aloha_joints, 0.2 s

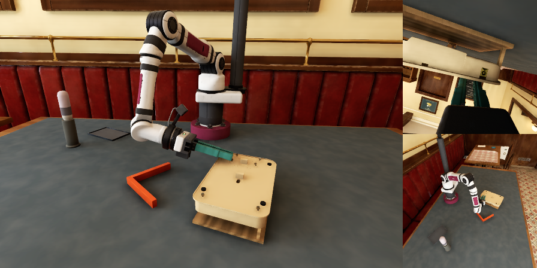R joints 28 64 101 36 99 -26, 370 54 77, 12 97 -23, -98 9 -17, 11. Camera 898 12 334, -93 -5 -35, -6 100 1
[0.488, 1.114, 1.763, 0.629, 1.729, -0.457, 0.14]

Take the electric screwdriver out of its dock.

[0.504, 1.094, 1.762, 0.603, 1.747, -0.446, 0.14]
